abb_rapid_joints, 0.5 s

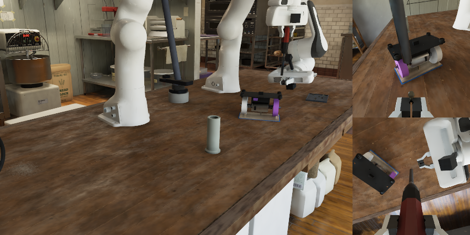R joints 59 19 -6 94 2 67 75, 441 171 327, 0 1 -100, 37 93 0, 27. L joints -19 22 13 145 79 75 8, 441 210 117, 0 -98 -21, -99 2 -11, 2. Camera 974 -1153 396, -62 72 -30, 76 65 0
T_ROB_R: MoveAbsJ [59.4,18.7,-5.9,94.1,2.1,67.3,74.8], vmax, fine, tool0;
T_ROB_R: g_MoveTo 27.0;
T_ROB_L: MoveAbsJ [-18.9,21.8,13.2,145.3,79.4,75.1,7.7], vmax, fine, tool0;
T_ROB_L: g_MoveTo 2.1;

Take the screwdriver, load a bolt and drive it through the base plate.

T_ROB_R: MoveAbsJ [59.3,18.7,-5.9,94.1,2.1,67.4,74.7], vmax, fine, tool0;
T_ROB_R: g_MoveTo 0.1;
T_ROB_L: MoveAbsJ [-17.3,22.9,15.1,145.4,83.3,75.2,13.4], vmax, fine, tool0;
T_ROB_L: g_MoveTo 4.6;
